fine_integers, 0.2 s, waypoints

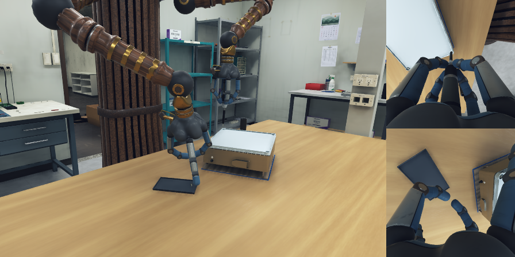R 594 -217 865, -12 31 -94, 64 75 16, 11, tips 0 -15 163, 146 0 158, 0 15 162, -146 0 157. L 435 178 1013, -1 -2 -100, -69 -72 2, 22, tips 0 20 178, 20 -2 177, -4 -22 177, -22 3 178. Base. Camera 1210 -852 1198, -67 70 -25, 72 69 1
59439,-21724,86536,-9739,-27218,-3781,1063,0,-1520,16272,14574,16,15759,44,1504,16249,-14572,13,15738,43489,17799,101307,28944,-11652,35,2235,0,2036,17751,1953,-238,17748,-371,-2159,17744,-2217,282,17809,0,0,0

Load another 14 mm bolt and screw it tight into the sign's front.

60672,-22598,84988,-8848,-28719,-2196,1034,0,-1527,16274,14522,18,15801,44,1516,16246,-14544,14,15738,43315,18460,100215,29041,-12094,-12,738,100,-273,16254,-1449,-7,15249,-85,1235,15347,1285,174,15406,-5,-5,3
